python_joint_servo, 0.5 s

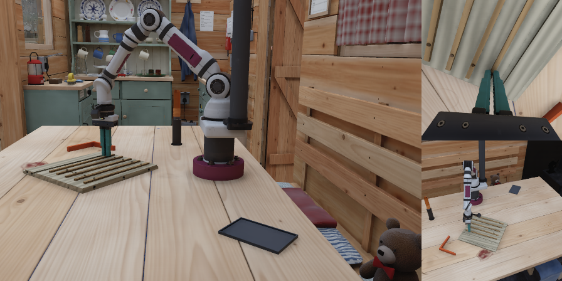R joints 22 43 102 -11 40 78, 385 -154 794, 0 0 -100, 94 -34 0, 5. Camera 188 1221 1149, -13 -97 -22, -99 12 2
arm.servo_j([0.380, 0.753, 1.774, -0.186, 0.706, 1.360])
arm.gripper.move(0.005)

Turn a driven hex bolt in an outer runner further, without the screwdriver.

arm.servo_j([0.380, 0.773, 1.772, -0.180, 0.684, 1.363])
arm.gripper.move(0.000)
